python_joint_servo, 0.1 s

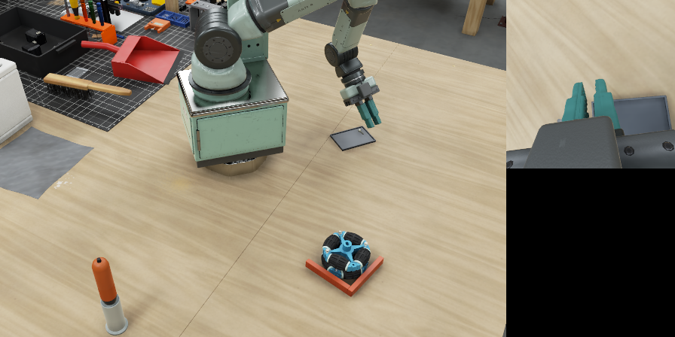R joints -77 58 27 122 75 -64 5, 64 401 83, 62 27 -74, 20 -96 -19, 13. Camera 1254 -290 1082, -72 20 -66, 27 96 0
arm.servo_j([-1.349, 1.020, 0.479, 2.133, 1.317, -1.116, 0.083])
arm.gripper.move(0.013)

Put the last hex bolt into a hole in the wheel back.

arm.servo_j([-1.467, 1.100, 0.485, 2.049, 1.429, -1.187, -0.039])
